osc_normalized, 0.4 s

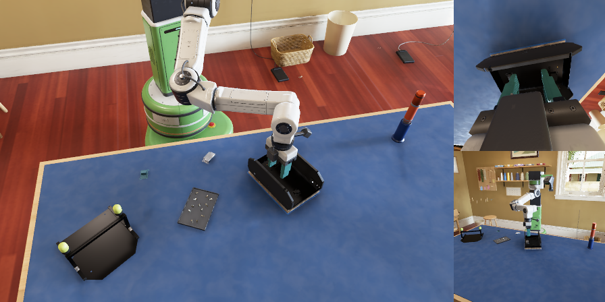R 916 -35 866, 0 2 -100, -99 -11 0, 49. Base. Camera 1489 -558 1819, -57 33 -75, 49 87 0

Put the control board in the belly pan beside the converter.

[-0.224, -0.256, 0.211, -0.012, 0.002, -0.106, 0.57, 0.000, 0.000, 0.000]
